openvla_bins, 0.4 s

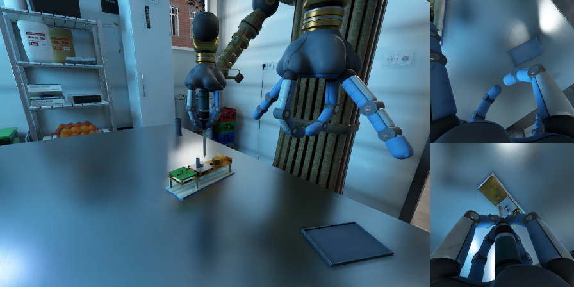R -35 -70 656, -3 97 25, -64 17 -75, 23, tips 0 -19 177, 20 3 178, -2 24 178, -22 0 177. L 175 -15 388, -1 95 31, 88 -14 45, 15, tips 0 17 163, 146 0 157, -1 -17 163, -146 0 157. Base. Camera 345, 1 -95 -32

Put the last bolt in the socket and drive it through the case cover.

128 142 131 128 128 128 11 128 128 128 128 128 128 128 128 128 128 128 128 128 128 128 128 128 128 19 128 128 128 128 128 128 128 128 128 128 128 128 128 128 128
